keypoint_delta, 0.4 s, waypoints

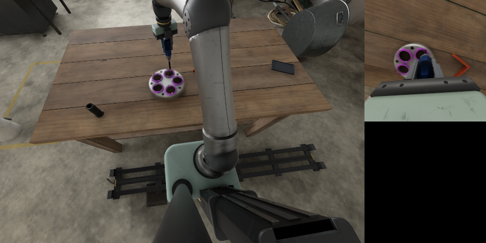R -81 448 635, 1 100 0, 89 -1 46, 33. Base. Camera 631, 0 91 40, 100 0 0

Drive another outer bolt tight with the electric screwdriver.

R500501500509500505491500496 B500500500
